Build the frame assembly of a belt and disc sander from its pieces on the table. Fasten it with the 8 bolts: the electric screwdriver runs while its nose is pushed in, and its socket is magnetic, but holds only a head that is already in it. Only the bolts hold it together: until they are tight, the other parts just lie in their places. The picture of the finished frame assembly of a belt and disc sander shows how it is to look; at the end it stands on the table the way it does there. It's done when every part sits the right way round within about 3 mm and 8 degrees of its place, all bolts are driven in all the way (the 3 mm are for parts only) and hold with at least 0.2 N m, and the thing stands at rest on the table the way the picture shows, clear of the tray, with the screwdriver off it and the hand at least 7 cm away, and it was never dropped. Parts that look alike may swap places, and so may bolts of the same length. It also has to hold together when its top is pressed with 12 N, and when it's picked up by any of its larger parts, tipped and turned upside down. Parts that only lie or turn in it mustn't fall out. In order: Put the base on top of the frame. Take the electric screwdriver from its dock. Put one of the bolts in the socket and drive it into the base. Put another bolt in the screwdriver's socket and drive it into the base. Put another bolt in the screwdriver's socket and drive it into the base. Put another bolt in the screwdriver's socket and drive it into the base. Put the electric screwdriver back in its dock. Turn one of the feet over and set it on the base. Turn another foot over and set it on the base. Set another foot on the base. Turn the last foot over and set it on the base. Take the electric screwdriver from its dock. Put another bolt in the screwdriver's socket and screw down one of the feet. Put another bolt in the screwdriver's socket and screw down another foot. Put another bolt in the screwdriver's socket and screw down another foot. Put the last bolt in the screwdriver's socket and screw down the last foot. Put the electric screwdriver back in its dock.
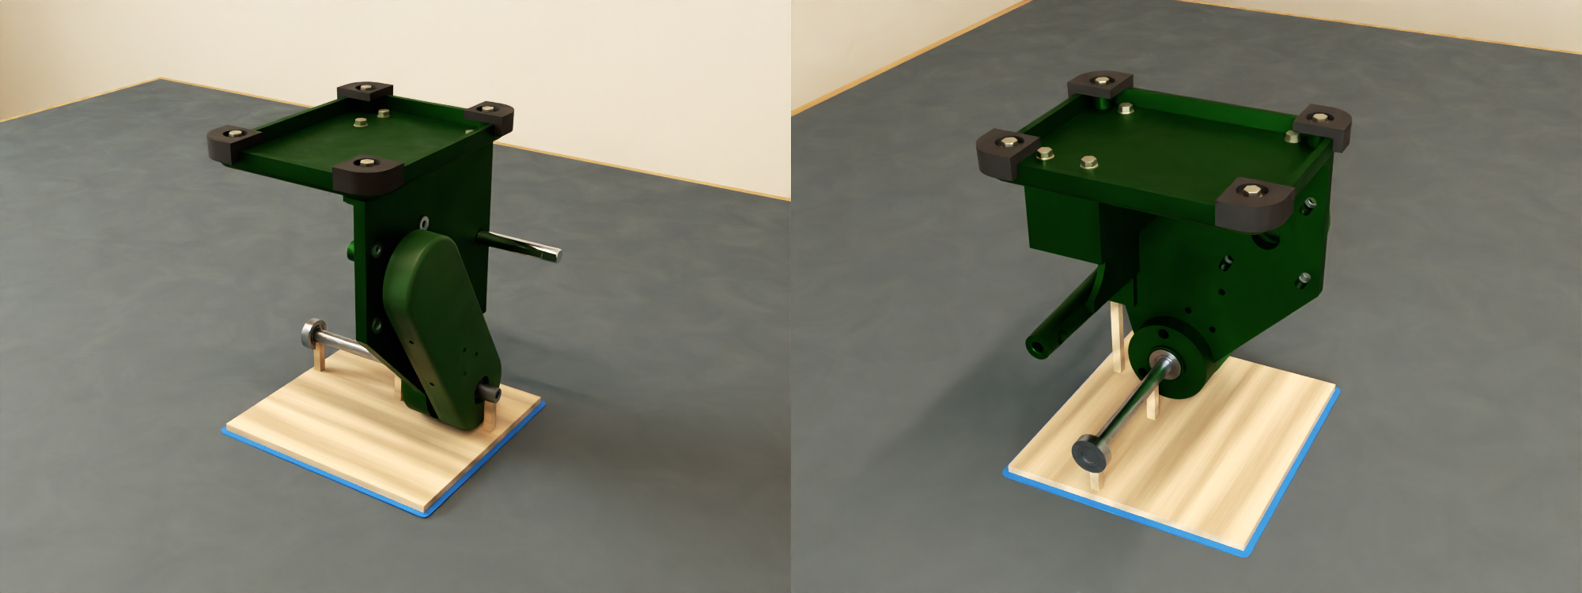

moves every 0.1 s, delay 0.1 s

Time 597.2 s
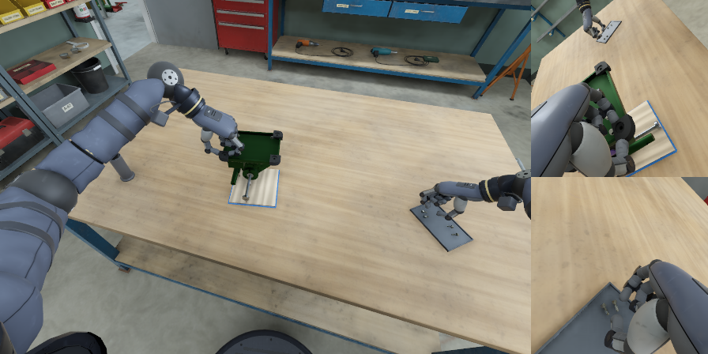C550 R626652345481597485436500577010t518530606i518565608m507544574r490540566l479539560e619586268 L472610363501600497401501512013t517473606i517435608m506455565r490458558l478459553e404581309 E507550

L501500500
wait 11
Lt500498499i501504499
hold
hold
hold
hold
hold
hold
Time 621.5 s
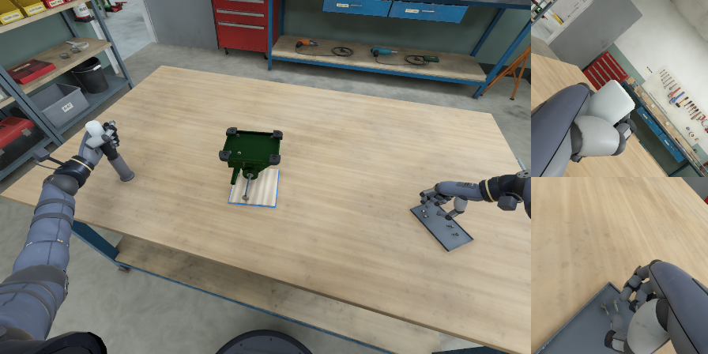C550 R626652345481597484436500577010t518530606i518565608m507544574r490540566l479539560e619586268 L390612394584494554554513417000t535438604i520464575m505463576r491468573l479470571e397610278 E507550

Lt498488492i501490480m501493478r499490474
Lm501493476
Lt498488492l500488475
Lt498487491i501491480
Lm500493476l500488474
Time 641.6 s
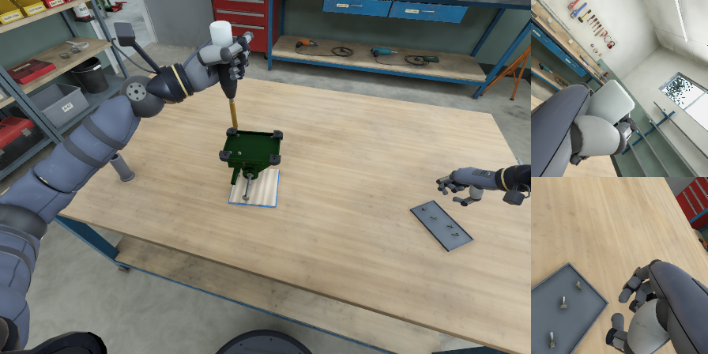C550 R639646353500600500442500582006t517532607i518563608m506543574r490540566l479539559e622583266 L495544362597490480482518403000t536438604i519466574m505465575r491471571l479473569e392587297 E507550

R495499497500510503500
R493499496499514504500 L501499499
R492499495499516506500
R492499495499517506500
R491500494498518506500e509495481
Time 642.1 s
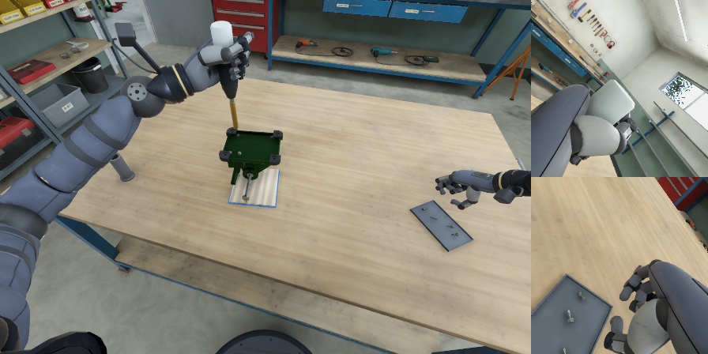C550 R636645352493600499460498592012t517528607i518566607m506544574r490540566l479539559e626584258 L495544362597490480482518403000t536438604i519466574m505465575r491471571l479473569e392587297 E507550

R491501494498518506500
R491502494499518506500
R491502495499518506500
R492503495499517506500
R494507495499515506500 Lr498488475
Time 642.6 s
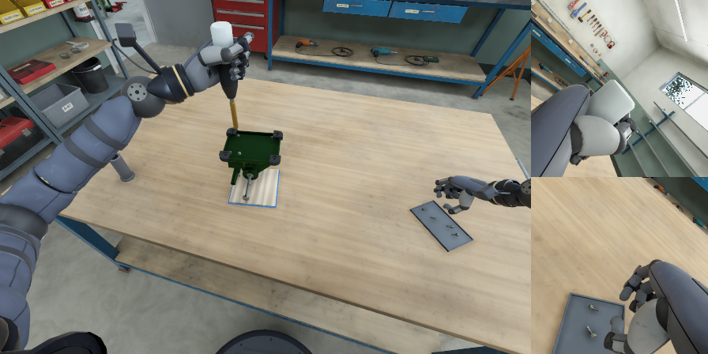C550 R630646349481598501497499600012t517528607i518566607m506544574r490540566l479539559e630581247 L495544362597490480482518403000t536438604i519466574m505465575r491471571l479473569e392587297 E507550

R495511496499511505500
R497513498499506502500
R499512499
R500507499
hold
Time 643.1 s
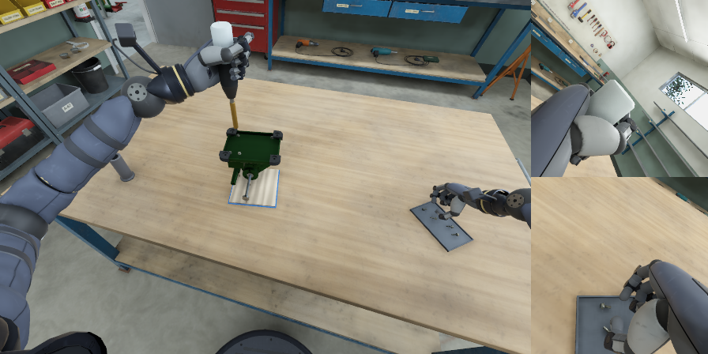C550 R628652347476597502511501599012t517528607i518566607m506544574r490540566l479539559e630583246 L495544362597490480482518403000t536438604i519466574m505465575r491471570l479473569e392587297 E507550

Lr499488475
hold
R500500500
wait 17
R498502500
R495506500
R493510501500499500500
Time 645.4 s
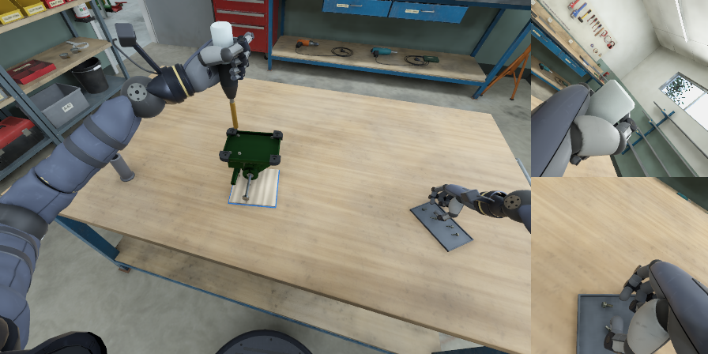C550 R627653348476597502511500599012t517528607i518566607m506544574r490540566l479539559e630583247 L495544362597490480482518403000t536438604i519466574m505465575r491471570l479473569e392587297 E507550

R493511501
R496509500
R498506499
R500502499
hold
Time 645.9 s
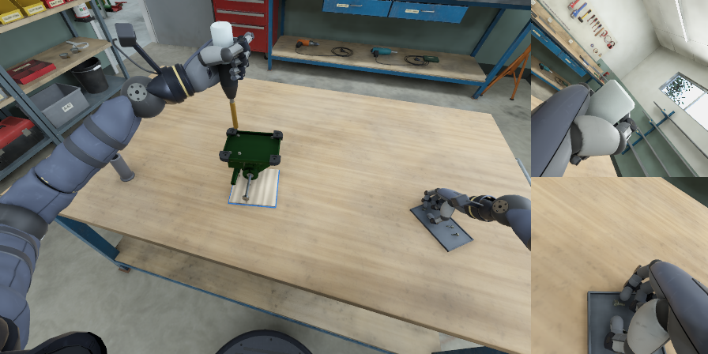C550 R625658348476597502510500599012t517528607i518566607m506544574r490540566l479539559e628586248 L495544362597490480482518403000t536438604i519466574m505465575r491471570l479473569e392587297 E507550

hold
Rt500504500i500497501
Rt500505500i500496501
Ri500496501
Rt500503500i500496500
hold
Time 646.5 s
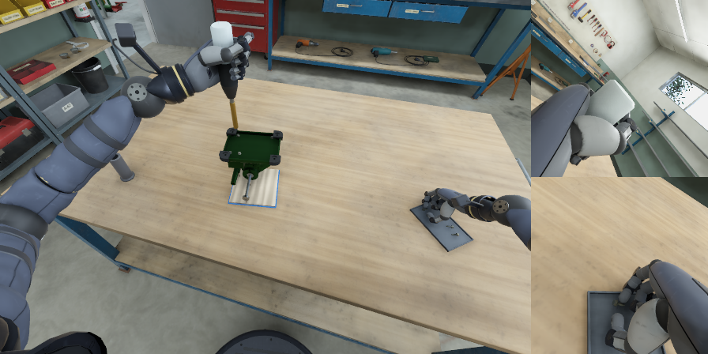C550 R625658348476597502510500599006t517532607i518562608m506544574r490540566l479539559e628586248 L495544362597490480482518403000t536438604i519466574m505465575r491471570l479473569e392587297 E507550

Rt500501500
Rt500498499i500498499 Ll499487476
Rt501501498i501496498m500500499r500501498l500500499 Lr499488475
Rt501504497i501493497m500500497r500500497l500500497
Rt501507497i501493497l501500497
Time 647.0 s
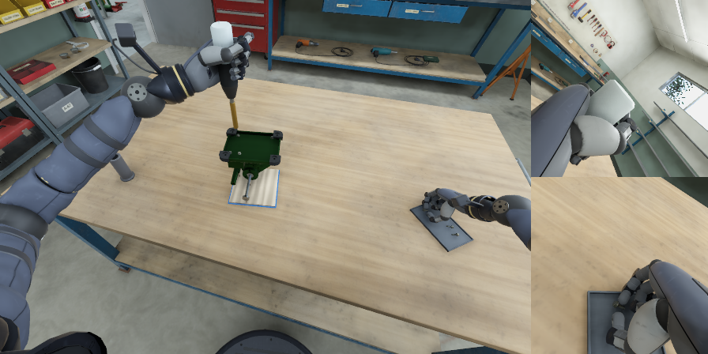C550 R625658348476597502510500599003t517533606i518559607m506543574r490540566l479539559e628586248 L495544362597490480482518403000t536438604i519466574m505465575r491471570l479472569e392587297 E507550

Rm500500497r500500497
R500500500t499498502i499505502m500500502r500500502l500500502 Ll498487476
R500501500t499496503l500500502
R500501500m500500502r500500502
R500502500i499503502m500500502r500501501l500500501
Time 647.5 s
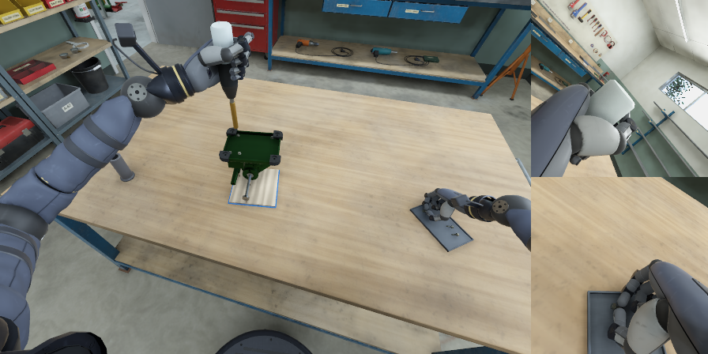C550 R625658348476597502510500599000t518536605i519557606m506543573r490540565l479539558e628586248 L495544362597490480482518403000t536438604i519466574m505465575r491471570l479473569e393587297 E507550

Rt500504500i500497501m500500501l500500501
Rt500505500
R500502499i500496500
Rt500503500i501495500
Rt500503500i501495500
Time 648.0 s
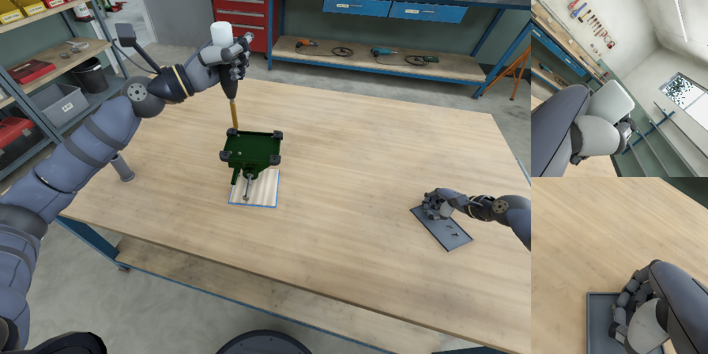C550 R625658348476597503510500599000t517539606i519556608m506543574r490540566l479539559e628586248 L495544362597490480482518403000t536438604i519466574m505465575r491471570l479473569e393587297 E507550

Rt500503500
Rt500501498i500498498
Rt501504496i501496496m500500497r500500497l500500498
Rt501506495i501493495l501500497
R500502499500499500500i501494496m500500497r500500497
